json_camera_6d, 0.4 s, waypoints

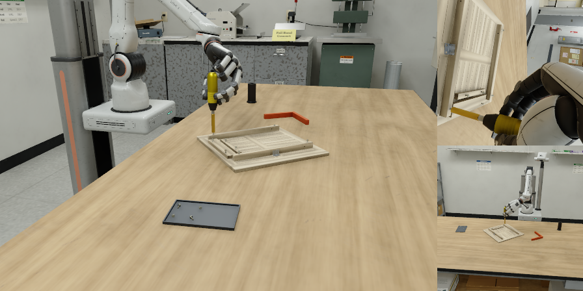R -16 -157 1163, -40 80 -44, 88 20 -44, 25, tips 21 42 176, 33 89 178, 9 86 177, -14 61 80, -31 59 73. Base. Camera 1167, -1 -94 -34
{"arm": {"position": [-0.016, -0.157, 1.163], "rotation": [0.268, 0.561, 0.783, 0.877, 0.196, -0.440], "gripper": 0.025, "thumb": [0.021, 0.042, 0.176], "index": [0.033, 0.089, 0.178], "middle": [0.009, 0.086, 0.177], "ring": [-0.014, 0.061, 0.080], "little": [-0.031, 0.059, 0.073]}, "base": [0.000, 0.000, 0.000]}

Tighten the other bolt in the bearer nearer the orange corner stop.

{"arm": {"position": [-0.016, -0.154, 1.165], "rotation": [0.267, 0.555, 0.788, 0.876, 0.200, -0.438], "gripper": 0.009, "thumb": [0.025, 0.078, 0.163], "index": [0.031, 0.072, 0.172], "middle": [0.008, 0.070, 0.170], "ring": [-0.015, 0.062, 0.079], "little": [-0.031, 0.059, 0.072]}, "base": [0.000, 0.000, 0.000]}
